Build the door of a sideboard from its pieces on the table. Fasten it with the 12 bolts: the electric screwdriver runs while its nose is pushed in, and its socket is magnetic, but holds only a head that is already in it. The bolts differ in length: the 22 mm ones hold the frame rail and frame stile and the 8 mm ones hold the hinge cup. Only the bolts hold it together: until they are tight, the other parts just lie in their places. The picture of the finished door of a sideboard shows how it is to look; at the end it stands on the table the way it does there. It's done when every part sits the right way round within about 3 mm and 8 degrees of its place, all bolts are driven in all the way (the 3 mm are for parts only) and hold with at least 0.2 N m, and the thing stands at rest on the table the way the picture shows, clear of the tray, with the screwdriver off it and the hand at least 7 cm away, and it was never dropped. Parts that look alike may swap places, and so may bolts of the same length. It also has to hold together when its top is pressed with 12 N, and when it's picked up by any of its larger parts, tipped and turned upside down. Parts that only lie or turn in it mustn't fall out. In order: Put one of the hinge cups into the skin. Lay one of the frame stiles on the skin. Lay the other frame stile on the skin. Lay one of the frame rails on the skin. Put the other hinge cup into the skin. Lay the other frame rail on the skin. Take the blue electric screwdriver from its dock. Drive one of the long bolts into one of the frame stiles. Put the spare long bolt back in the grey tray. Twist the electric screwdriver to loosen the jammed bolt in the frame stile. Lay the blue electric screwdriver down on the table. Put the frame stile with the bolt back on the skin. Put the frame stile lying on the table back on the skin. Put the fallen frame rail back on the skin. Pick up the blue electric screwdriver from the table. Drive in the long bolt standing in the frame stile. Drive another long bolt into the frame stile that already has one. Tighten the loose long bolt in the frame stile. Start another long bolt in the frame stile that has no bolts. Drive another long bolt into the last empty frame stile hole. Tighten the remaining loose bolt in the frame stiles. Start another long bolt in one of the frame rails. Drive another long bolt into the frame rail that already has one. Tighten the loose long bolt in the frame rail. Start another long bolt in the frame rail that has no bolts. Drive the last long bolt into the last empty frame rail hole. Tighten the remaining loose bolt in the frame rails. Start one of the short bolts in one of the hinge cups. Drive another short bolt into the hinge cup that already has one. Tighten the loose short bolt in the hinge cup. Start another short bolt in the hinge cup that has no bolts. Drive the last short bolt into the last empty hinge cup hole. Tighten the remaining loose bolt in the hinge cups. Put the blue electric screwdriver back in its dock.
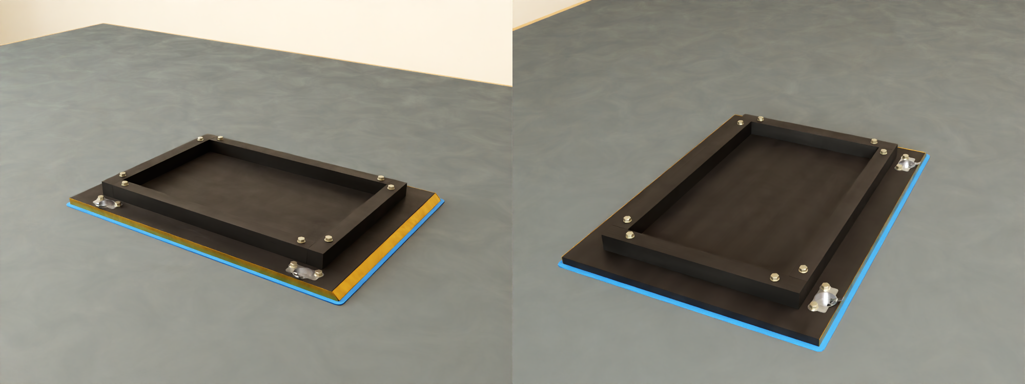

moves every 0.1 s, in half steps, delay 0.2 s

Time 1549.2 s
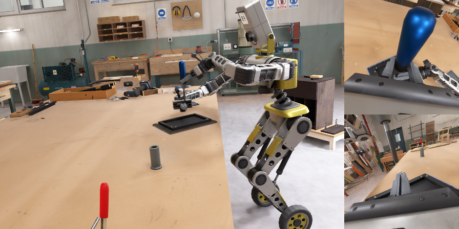C515 R513600673513500401401501487002e562594773 L511562676417552519522500597035e581548598

hold
hold
hold
hold
hold
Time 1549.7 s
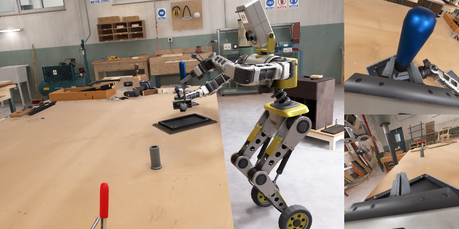C515 R513600673513500401401500487002e562593773 L511563676417552519523500597035e581548599

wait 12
L502502499
L499506496
L498512494
L496516493
L498518494
